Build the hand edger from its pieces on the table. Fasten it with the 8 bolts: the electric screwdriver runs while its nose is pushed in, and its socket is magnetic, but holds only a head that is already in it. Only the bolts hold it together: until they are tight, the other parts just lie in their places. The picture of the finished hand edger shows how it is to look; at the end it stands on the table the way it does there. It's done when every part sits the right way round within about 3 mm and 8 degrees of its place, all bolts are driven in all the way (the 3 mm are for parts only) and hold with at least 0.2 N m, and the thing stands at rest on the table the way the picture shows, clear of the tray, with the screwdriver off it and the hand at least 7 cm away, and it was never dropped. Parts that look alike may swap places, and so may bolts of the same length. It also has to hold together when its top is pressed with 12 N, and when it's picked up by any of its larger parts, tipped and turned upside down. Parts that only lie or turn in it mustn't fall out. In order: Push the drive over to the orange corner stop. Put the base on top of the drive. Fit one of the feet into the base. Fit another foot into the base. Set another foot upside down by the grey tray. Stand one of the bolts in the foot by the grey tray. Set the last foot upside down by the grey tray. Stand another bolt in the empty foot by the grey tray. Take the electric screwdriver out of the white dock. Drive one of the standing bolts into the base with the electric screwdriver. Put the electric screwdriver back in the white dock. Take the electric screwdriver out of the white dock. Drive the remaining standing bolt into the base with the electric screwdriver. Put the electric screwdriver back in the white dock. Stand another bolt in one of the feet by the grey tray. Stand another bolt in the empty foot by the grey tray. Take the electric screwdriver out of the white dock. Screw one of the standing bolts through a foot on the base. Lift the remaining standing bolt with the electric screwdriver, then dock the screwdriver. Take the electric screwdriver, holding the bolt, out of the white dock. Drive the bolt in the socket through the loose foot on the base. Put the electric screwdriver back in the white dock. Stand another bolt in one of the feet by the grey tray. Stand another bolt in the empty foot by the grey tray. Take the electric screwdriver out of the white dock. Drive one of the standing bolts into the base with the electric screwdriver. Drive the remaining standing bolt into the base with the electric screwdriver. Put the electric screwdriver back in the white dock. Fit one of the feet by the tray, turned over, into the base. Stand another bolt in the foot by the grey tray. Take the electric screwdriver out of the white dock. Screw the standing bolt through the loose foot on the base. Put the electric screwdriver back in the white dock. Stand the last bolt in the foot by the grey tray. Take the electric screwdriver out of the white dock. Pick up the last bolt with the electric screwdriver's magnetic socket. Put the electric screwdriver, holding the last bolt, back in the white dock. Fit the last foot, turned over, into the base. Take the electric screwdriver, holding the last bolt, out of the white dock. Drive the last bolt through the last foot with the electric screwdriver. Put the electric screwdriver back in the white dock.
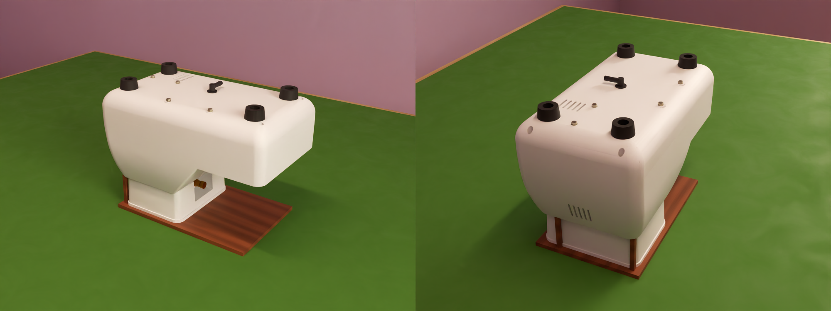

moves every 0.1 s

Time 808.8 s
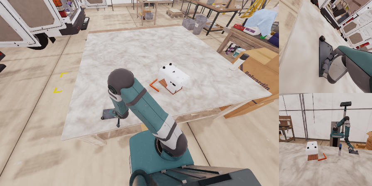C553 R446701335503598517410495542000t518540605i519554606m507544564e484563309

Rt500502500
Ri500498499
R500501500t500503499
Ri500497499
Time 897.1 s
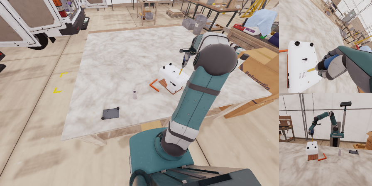C553 R594618412505600492528506596027t515525624i524569625m506566625e554542308

R501505500
R500505500
R500505499
R499505499
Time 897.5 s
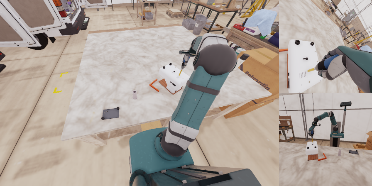C553 R594620412505600492528506596027t515525624i524569625m506566625e554542309

R499506499
hold
R500505500
hold
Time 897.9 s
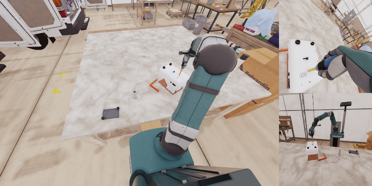C553 R594621412505600493528505596027t515525624i524568625m506566625e554542309

hold
hold
R500504500
hold
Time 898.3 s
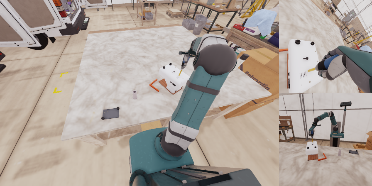C553 R594621412505600493528505596027t515525624i524568625m506566625e554543309

hold
R499505500
Rt504529490
R500504499
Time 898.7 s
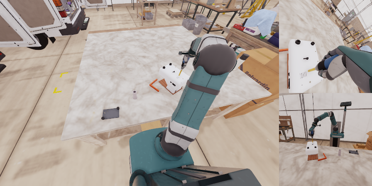C553 R594621412505600493528505596027t514525624i524568625m506566625e554543309

hold
R500505499
R501505500
R501505500
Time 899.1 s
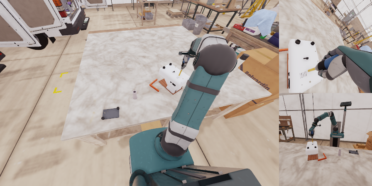C553 R594622412506600493528505596027t515525624i524568625m506566625e554543309

Rm500489496
R500505501
hold
R499505500
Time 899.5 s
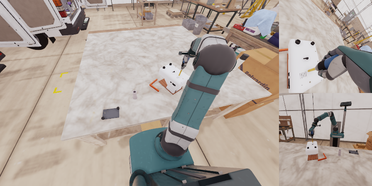C553 R594622413505600493528506596027t515525624i524568625m506566625e554543309

hold
R500505499
hold
hold
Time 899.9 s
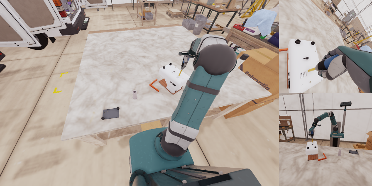C553 R594622412506600493528505596027t515525624i524568625m506566625e554543309

hold
hold
R500505500
hold
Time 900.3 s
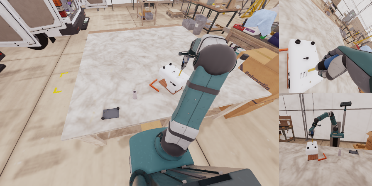C553 R594622412506600493528505596027t515525624i524568625m506566625e554543309

hold
R500505500
hold
hold
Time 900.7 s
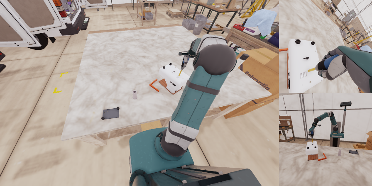C553 R594622412506600493528505596027t515525624i524568625m506566625e554543309

R500505500
hold
hold
hold
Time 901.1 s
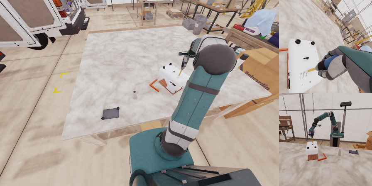C553 R594622412506600493528505596027t515525624i524568625m506566625e554543309

hold
hold
Rt504529490
R500505499
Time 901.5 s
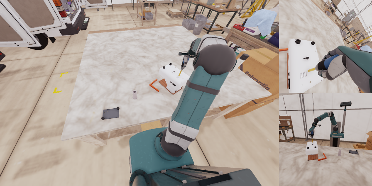C553 R594622412505600493528505596027t515525624i524568625m506566625e554543309

hold
hold
R500505500
hold
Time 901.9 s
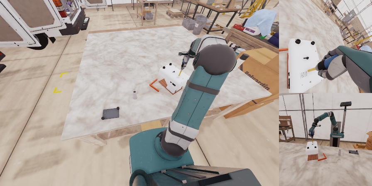C553 R594623412506600493528505596027t513525624i524568625m506567625e554543309

R500505500t506529490i498483495
Rt516529490i497486495m499487495
R501505498t520528491i497485495
R501505498t519529490
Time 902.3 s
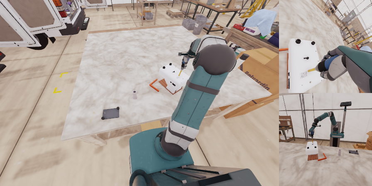C553 R594623412506600493528505596026t508526624i525567625m506566625e554543309

hold
Rm500490496
R498505501
Ri496482494
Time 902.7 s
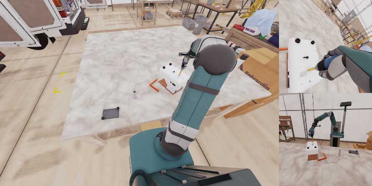C553 R595623412506600493528505596026t512526624i525568625m506565625e554543309

hold
Rt512530489
R497506501
hold
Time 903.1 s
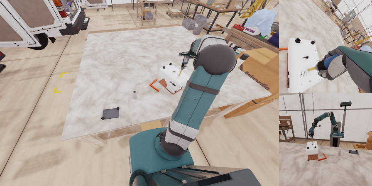C553 R595623412506600493528505596026t514526624i523569625m506565625e554543310

Rm500492497
hold
hold
hold
hold
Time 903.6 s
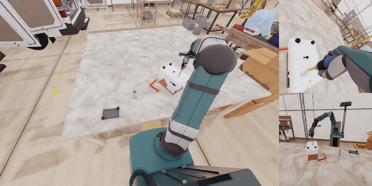C553 R595623412506600492528506596026t515526624i523569625m505564625e554543310

hold
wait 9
R497503501
R497499501
R497494501
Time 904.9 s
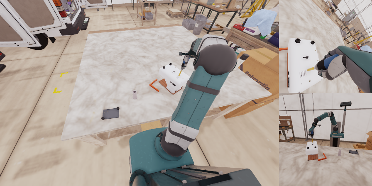C553 R595622412506600492528506596027t516526624i523570625m505565625e554543309

R496491501
R495487501t507529490
R492482501501499500500
R487484500500498500500i498479494m500494498
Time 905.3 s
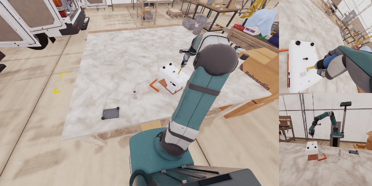C553 R593617412506600492527506596026t520526624i523570625m505563625e553542308

R479486502500497500500t502529490
R468486502500495501500
R458486501500493500500i498479493
R452486500500491500500t501528489
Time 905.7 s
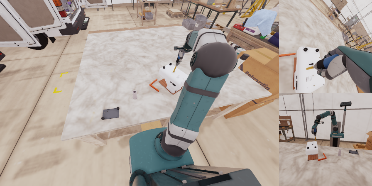C553 R578612412507600493518506598026t519526624i524571626m505563625e549539304

R450488499500491500500
R450490499500491500500
R449495498500490500500
R449503497499490500500t502529490
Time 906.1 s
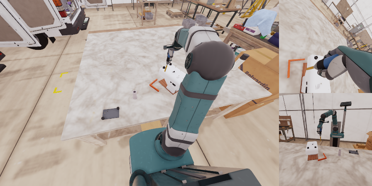C553 R557609412508599494504506600026t518526624i524570625m505563625e543537300

R449511495499491501500m501495498
R450516493500491501500t501529490
R451518491500490500500
R453518490500490500500
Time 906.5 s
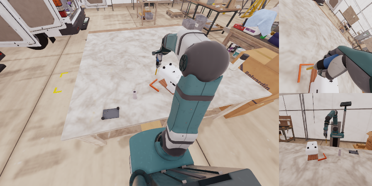C553 R537616408509599495490506599026t517526624i524570625m506563625e538536298

R455519489500491500500
R456520486500491501500
R456521483500491501500
R456521480500491500500
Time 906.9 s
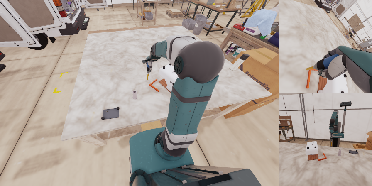C553 R519625402510599496476506597026t517526624i524570625m506563625e534535297

R456521478500490500500
R457521477500490500500
R458520477500491501500t502528490
R460520477499491501500
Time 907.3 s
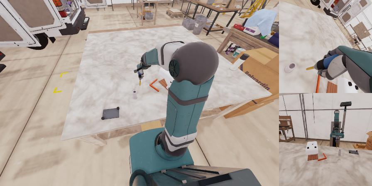C553 R502635393510599498462506592025t516526624i524570625m506563625e530535295

R462521477499491500500
R467519479500492500500
R475514484500494500500t502528490
R484508490500496500500
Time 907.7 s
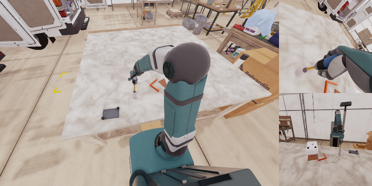C553 R490642385511599499452507588025t516526624i524570625m506563625e527536296

R492503495
Rt502528490
hold
hold
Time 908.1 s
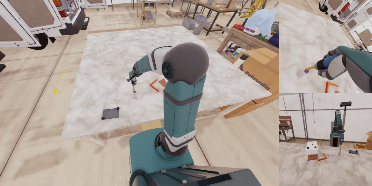C553 R489643385511599499452507587025t516526624i524570625m506563625e526536296

R499498500
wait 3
Rt502528490
hold
hold
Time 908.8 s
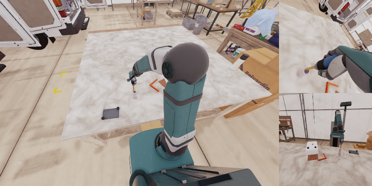C553 R489643385511599499452507587025t515526624i524570625m506564625e526536296

hold
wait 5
R500500500
R500504499501498499500
R501510499501495497500
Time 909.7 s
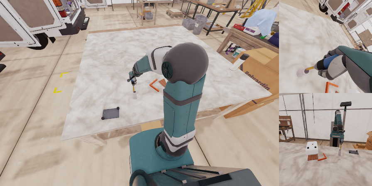C553 R489643385511599499451506587025t515526624i524570625m506564625e526536296

R501518499501496497500
R501524500501498499500
R501527500
R501528500
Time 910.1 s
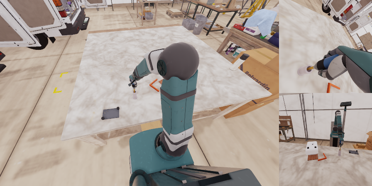C553 R490654385514599501447507585025t515526624i524570625m506564625e524539302

R500523499
R499517499t503528490
R499512499
R499509499
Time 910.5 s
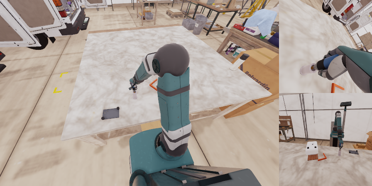C553 R490662385514599501447507585025t515526624i524570625m506564625e522542308

R499507499
R499507499
R499507499
R499507500
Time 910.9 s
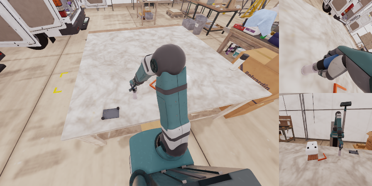C553 R489666384514599501447507585025t515526624i524570625m506564625e521543310

R499504500
Rt504528490
hold
Rt505528490
hold
R499501499t503518495i498488497m500497499
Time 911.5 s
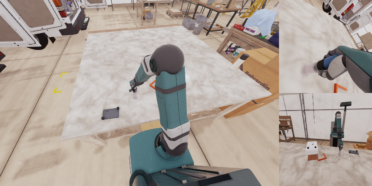C553 R489667385514599501447506585025t514526624i524569625m506564625e520544311

Rt500503500i500498500m500499500
Rt500498500i500502500m500502500
Rt500497500i500504500m500504500
Rt500493500i500508500m500510500
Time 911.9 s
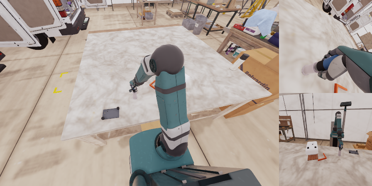C553 R489668384514599501447506585033t514522624i524573625m506567625e520544311

Rt501494500m500510500
Rt501496500i500501500m500507500
R500500500t501500500i499497500m500502500
Rt501492500i499506500m500509500
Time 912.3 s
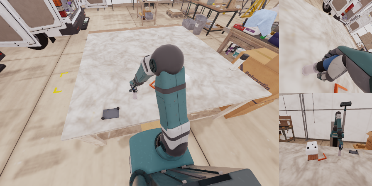C553 R489667384514599501447506585043t515518624i524575625m506576625e520544311

Rt501486500i500513500m500514500
hold
Rt500493500i500507500
hold
hold
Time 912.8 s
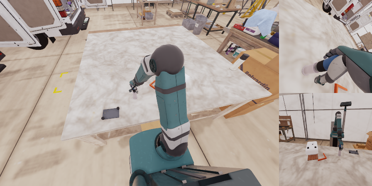C553 R489667384514599501447506585070t515504625i524589626m506589625e520544311

R500496500
R500486500
R500475500
R500466500
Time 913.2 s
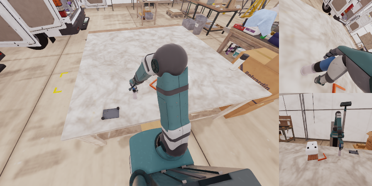C553 R489662384514599501447506585070t515504625i524589626m506589625e522541307

R500460501
R499458502
R500461501
R500471500
